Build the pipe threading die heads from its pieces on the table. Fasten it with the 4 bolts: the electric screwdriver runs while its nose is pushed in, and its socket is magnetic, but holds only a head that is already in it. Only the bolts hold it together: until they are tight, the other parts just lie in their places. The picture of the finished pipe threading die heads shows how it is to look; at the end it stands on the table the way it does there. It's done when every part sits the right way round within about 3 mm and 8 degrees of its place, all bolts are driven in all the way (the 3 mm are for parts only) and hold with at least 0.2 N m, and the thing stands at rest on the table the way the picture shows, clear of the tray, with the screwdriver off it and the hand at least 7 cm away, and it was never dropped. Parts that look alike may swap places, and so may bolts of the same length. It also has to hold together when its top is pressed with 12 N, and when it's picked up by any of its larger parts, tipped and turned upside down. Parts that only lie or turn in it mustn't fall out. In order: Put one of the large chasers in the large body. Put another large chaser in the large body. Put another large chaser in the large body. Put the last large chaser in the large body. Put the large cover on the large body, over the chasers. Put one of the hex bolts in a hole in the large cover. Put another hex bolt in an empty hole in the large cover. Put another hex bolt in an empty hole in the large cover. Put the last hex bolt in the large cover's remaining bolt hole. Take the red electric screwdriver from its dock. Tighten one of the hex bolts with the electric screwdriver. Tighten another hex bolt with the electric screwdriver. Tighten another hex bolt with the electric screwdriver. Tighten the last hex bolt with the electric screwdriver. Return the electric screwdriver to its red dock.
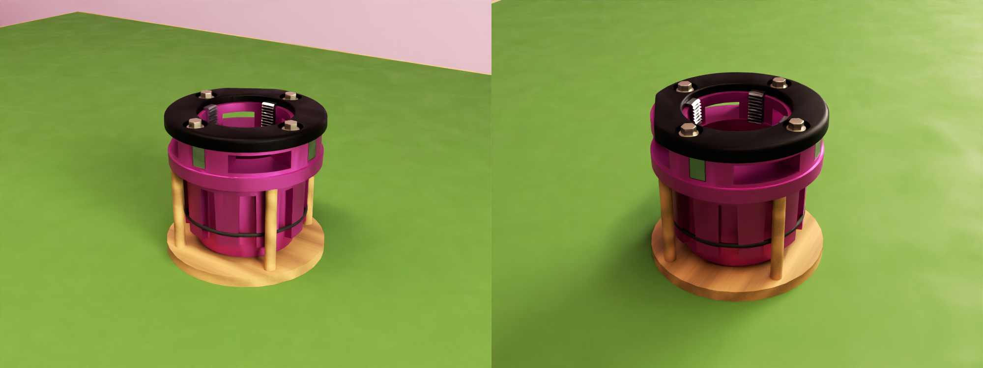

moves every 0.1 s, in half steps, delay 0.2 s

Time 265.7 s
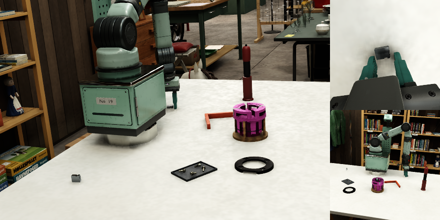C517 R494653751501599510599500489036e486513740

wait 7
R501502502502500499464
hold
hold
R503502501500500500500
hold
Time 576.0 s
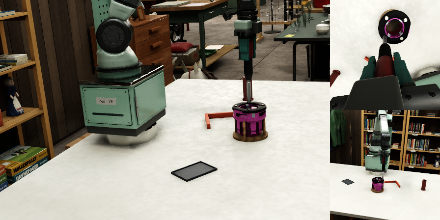C517 R564588662499600500438499421034e501479666

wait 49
R500504500
R498500501
R498496501
R498490501
R500482500
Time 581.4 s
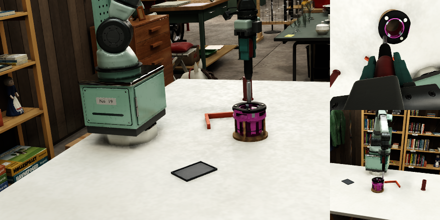C517 R564588662499600500438500421034e500479666

R500474504500498500500
R501472513500496500500
R506476528500494500500
R510484546500492500500
R511492565500488500500
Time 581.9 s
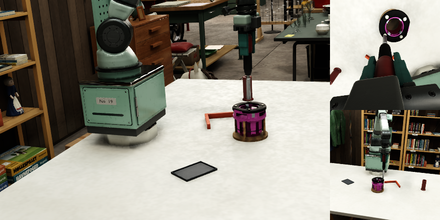C517 R564583663500600500439500421034e498478666

R513496584500482500500
R515496592500482500500
R514498595500482500500
R515498594500480500500
R515498598502480499500
